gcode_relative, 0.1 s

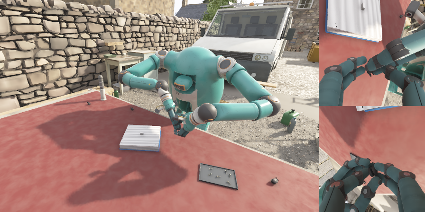R 431 138 865, 25 64 -72, -73 -36 -58, 10, tips 0 -14 145, 12 13 146, -12 14 146. L 435 148 864, -26 -66 -70, -70 -37 61, 25, tips 0 23 145, 12 -18 146, -12 -20 147. Base. Camera 1048 486 1312, -72 -55 -43, -61 79 2

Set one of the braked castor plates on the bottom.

T1 G91 G1 X0.0 Y0.0 Z0.0 A0.0 B0.0 C0.0 S0.0
T2 G91 G1 X0.0 Y0.0 Z0.0 A0.0 B0.0 C0.0 S27.5
